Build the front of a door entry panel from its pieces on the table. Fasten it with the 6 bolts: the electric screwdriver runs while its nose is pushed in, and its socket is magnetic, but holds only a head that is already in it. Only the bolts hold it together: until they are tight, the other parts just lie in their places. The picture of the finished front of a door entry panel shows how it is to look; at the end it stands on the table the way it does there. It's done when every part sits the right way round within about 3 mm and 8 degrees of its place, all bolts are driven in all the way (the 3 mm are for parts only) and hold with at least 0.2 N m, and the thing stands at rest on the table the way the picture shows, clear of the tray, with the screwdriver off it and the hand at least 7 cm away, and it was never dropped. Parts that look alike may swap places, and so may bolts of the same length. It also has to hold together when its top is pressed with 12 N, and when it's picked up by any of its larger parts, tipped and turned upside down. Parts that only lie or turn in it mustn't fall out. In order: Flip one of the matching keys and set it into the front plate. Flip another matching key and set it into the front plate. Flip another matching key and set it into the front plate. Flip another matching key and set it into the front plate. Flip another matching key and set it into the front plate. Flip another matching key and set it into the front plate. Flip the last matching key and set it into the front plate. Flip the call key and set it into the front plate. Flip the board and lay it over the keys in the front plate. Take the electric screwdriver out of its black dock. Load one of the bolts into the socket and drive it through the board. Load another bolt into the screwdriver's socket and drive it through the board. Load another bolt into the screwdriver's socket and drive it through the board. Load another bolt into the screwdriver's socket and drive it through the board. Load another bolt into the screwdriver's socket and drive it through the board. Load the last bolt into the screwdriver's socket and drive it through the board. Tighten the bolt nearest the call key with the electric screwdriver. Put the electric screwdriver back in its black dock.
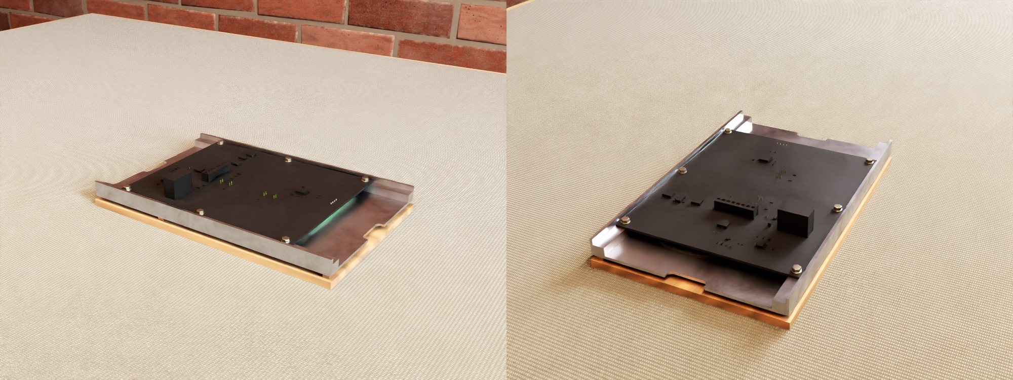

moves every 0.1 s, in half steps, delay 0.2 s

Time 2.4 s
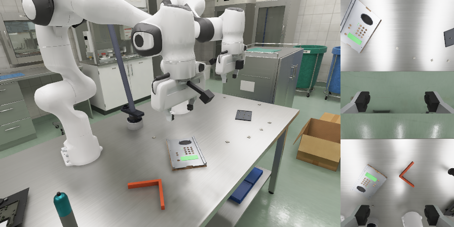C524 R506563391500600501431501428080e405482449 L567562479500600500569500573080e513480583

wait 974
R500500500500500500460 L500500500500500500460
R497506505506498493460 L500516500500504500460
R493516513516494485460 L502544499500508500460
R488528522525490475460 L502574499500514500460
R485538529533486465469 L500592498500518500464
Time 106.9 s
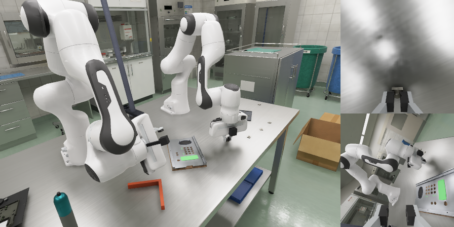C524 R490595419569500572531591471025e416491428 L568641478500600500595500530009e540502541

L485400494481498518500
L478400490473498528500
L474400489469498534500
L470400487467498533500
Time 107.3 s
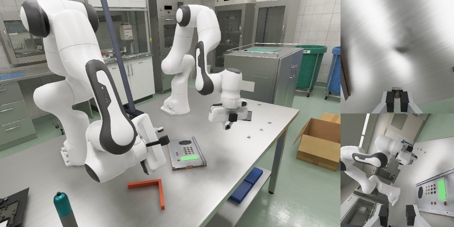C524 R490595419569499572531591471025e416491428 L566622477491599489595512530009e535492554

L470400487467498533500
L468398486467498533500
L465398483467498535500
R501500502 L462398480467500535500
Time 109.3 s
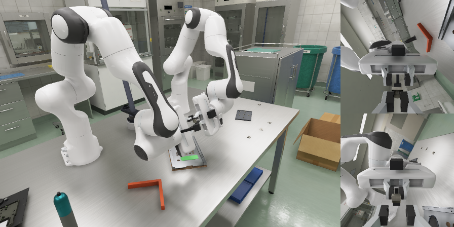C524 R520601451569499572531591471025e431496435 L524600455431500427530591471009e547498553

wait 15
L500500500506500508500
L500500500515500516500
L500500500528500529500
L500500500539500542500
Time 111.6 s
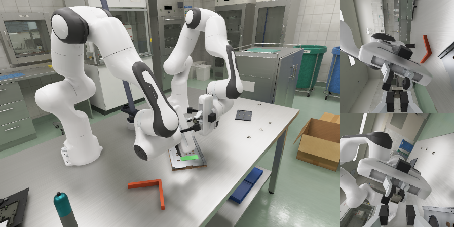C524 R520601451569499572531591471025e431496435 L524601455431499427495600504009e547498553

L500500500549500553500
L500500500549500551500
R504500507 L500500500547500551500
R510500517502498499500 L500502500547500551500
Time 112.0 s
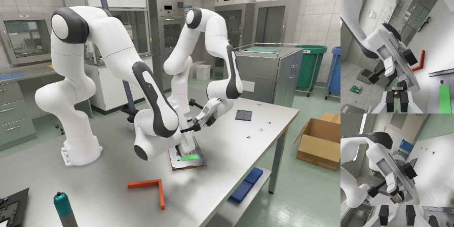C524 R520601451569499572531591471025e431496435 L524601455431499427458582539009e548498553

R511500521 L500502502539500542500
R509500514 L500500500524500528500
R508498508 L500500500511500513500
R507500506500500500475 L500500500505500505500
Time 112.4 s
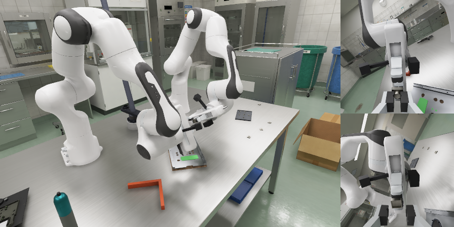C524 R522601454568498573532591473025e432497435 L524601455431500427436547560009e548498553

hold
R501500502
hold
hold
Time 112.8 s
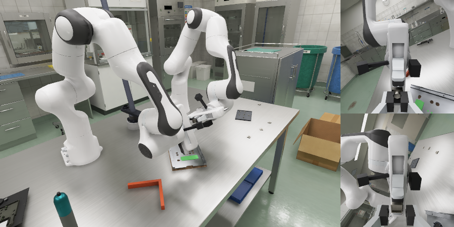C524 R523601455568498573532591473017e433497436 L524601455431499427434542562009e549499553

hold
L500498500502500500515
L500498500502500500510
hold
hold
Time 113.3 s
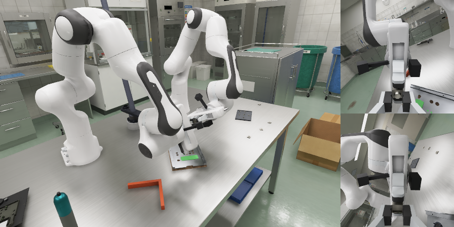C524 R523601455568498573532591473015e433497436 L524601455431500427434542562021e549498553

R500500498
R493504488498500501500 L511502513
R481510475493500504500 L530502530500500500495
R481524475477500511500 L554508542501500488500
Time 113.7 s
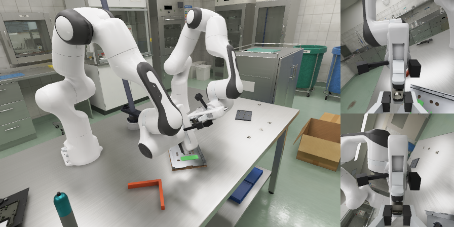C524 R523601455568498573532591472015e433497436 L524601455431500427434542562019e548498553

R493538488458498521500 L568516543505502472500
R501544502448496528500 L575524539508504457500
R503546505445496532500 L577530531511506445500
R503548505443494531500 L580530526512510441500
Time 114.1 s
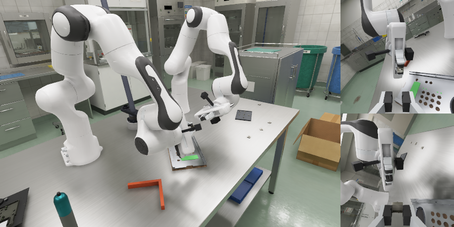C524 R521608451567521572523586454015e430495438 L536603464432511428440549564014e548496558

R503548505443492531500 L580532526515512440500
R503546505445490532500 L580532528517516440500
R501546502444488534500 L578530525516518442500
R502546500444488534500 L580530526518520443500
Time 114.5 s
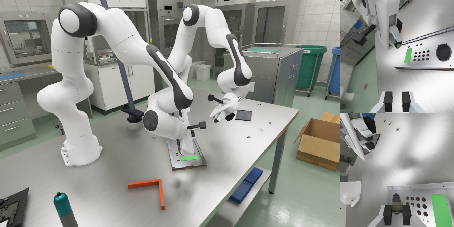C524 R521618452553562558508565424015e430492446 L553610470438545435470562572014e544492560

R501546502446486534500 L580530528518524445500
R501544502449486533500e533522558 L580530528520526445500
R502544500451484533500 L580532526523528448500
R502538500456486530500 L583530524524530450500
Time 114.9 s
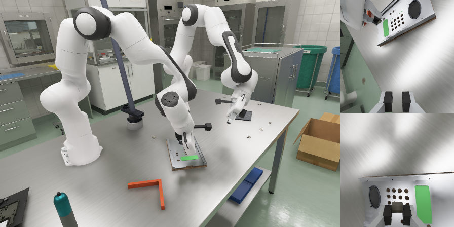C524 R520628452528590533503533406015e435495453 L570616476453574452508558581014e542492560

R500534500463488526500 L584530529526532453500
R498524500472490520500 L578536527526532453500
R497516497482494514500 L572544526527532457500
R499508498 L557550520527530463500
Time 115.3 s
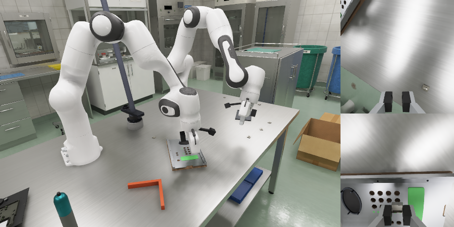C524 R520635451505600506508506401015e442500466 L588623482475593475544534583014e544494557

R500504500498498501500e503506513 L542550514524526471500
L521540507518520478500
L509528504512512484500
L500514498
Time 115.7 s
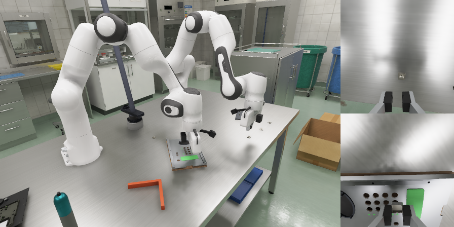C524 R520637451500600501511501401015e443503471 L599633486495600496566507575014e545500548

R500500502
L500500498
hold
hold
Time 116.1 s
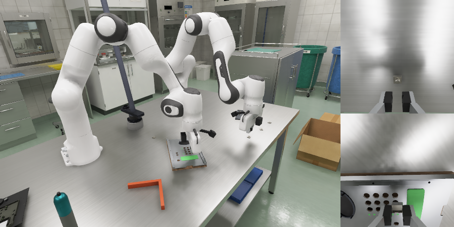C524 R520637451500600501511501401015e443503472 L599636487499600500569501573014e545502545

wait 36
R502502500 L502506500
R503510503500498500500 L502524500500498500500
R505518505 L502538500
R503516505500498500500 L500534500
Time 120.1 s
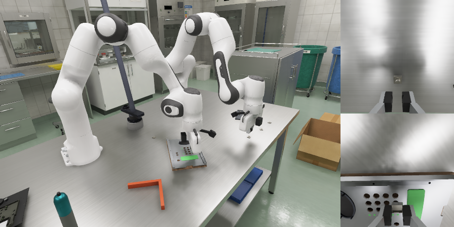C524 R520637451500600501511501401015e443503472 L600637486500600500568500573014e545502545

R501512504 L500520498
R500506502 L500510500
R500506500 L500506502
R500504498
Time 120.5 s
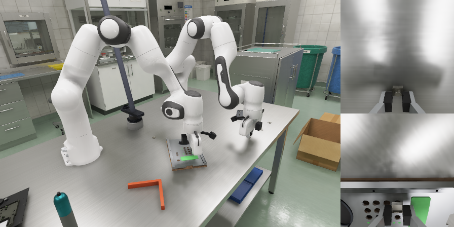C524 R521640452500600501512501401015e445505472 L600643486499600500568501573014e547506542

R499504498 L500504500500498500486
R500502498
R502502500
hold
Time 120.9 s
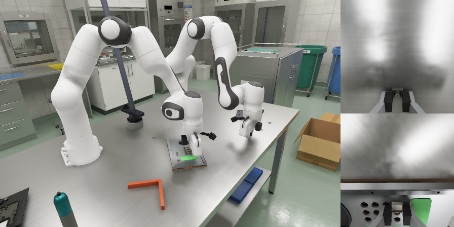C524 R521641452500600501512501401015e446505472 L600644486500600500567501574009e548506541

R501500502
R500500502
R498500501
hold
R496500499
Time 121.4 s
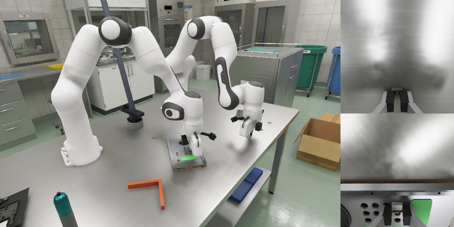C524 R521641452500600501512501401015e446506472 L600644486500600500567501574009e548506541

R498502500
hold
R500504500
hold
hold
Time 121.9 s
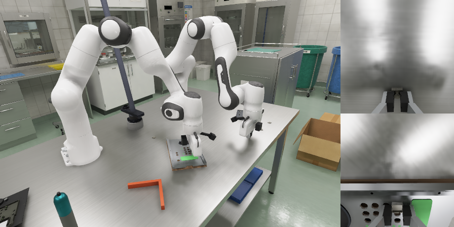C524 R521641452501600501512501401015e446506472 L600644486500600500567501574009e548506541

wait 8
L500498500
R500500500 L500476498
L497450495
L478426488492504506500
R500498500500500500514 L453422482484508517500
R500498500500500500510 L430434475471512526500
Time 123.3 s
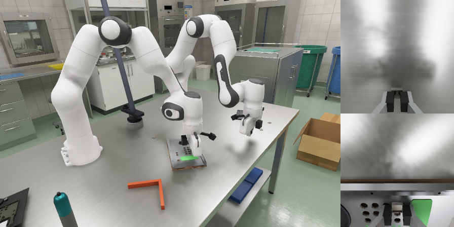C524 R521641452500600501512501401015e446506472 L600638486500600499567501574009e546503543

R500500500 L411454468461516534500
L404462464456516537500
R500496500 L404460462452516538500e496482532
R500476500 L402460462452516536500
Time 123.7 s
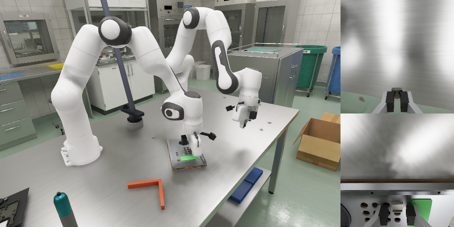C524 R521641452500600501512501401025e446506472 L585625481482597481571526565009e543494555

R500454498502500499500 L402460464450514535500
R501440496511504490500 L402460464451512533500
R495438495518508484500 L404462462449512533500
R495446495531512475500 L402460462447512532500
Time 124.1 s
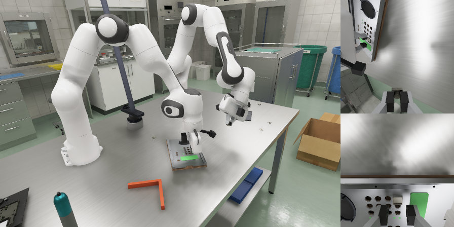C524 R521637452501600501512501401025e443503471 L565616474456577453566563541009e542491561

R497456495541512467500 L404458464445508532500
R496462491545514466500e470476445 L406458463445506530500
R495462495547516466500 L409462459448506528500
R493462496549514469500 L421472460455504526500
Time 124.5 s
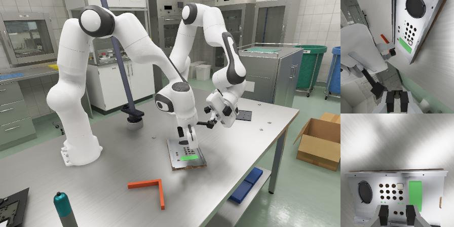C524 R520625451520596521507520402025e434494460 L544608466438543434551586508009e543491562

R493462494551514469500 L437482462462500522500
R496462491551512469500 L460490470474500514500
R496462491553510470500 L478494480484500508500
R496458491553508470500 L492498490
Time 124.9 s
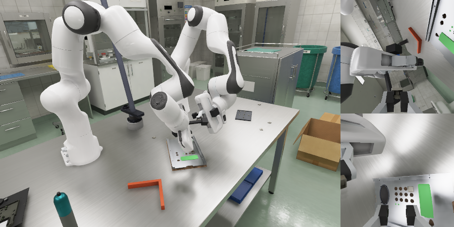C524 R519617450545575548506551414025e428490452 L527602458432508428535591477009e551497558

R496456493555508470500 L497500497497500503500
R499458498554506472500
R503462503552504473500 L500502500500500500500
R508470510545502476500
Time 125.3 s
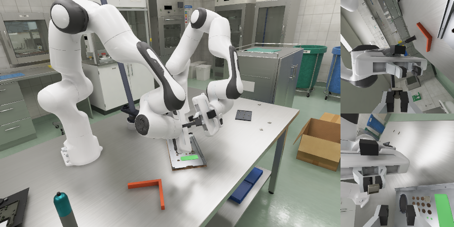C524 R518608448563541566515577438025e425490445 L524601455431500427531590470009e554500556

R509482513537500482500 L500500500
R510492511526500488500
R507498506516500492500
hold
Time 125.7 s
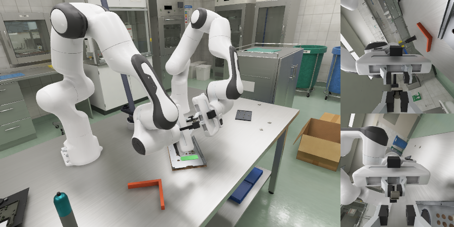C524 R520601450569507572528589464025e429494439 L524601455431500427531590470009e554500556

R500500502502500499500
hold
hold
hold
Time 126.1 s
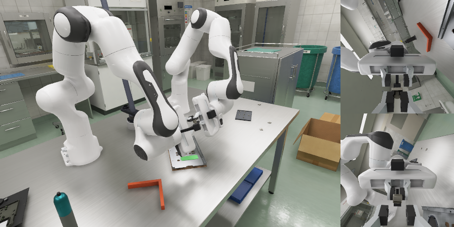C524 R520601451569499572532590470025e432496437 L524601455431500427531590470009e554500556

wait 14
R502502500
R505504512503500503500
R507506522504500507500
R509506523
R507502514501500502500
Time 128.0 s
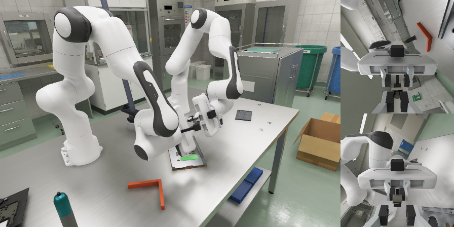C524 R521601452569499572531591471025e432496437 L524601455431500427531590470009e554500556

R506500508
R507500506500500500475
hold
R501500502
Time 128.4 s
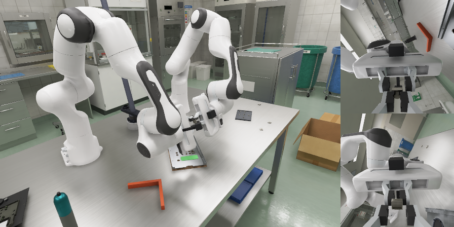C524 R522602455569500573529592473025e433496439 L524601455431500427531590470009e554500556

hold
L500500500500500500514
L500500500500500500510
hold
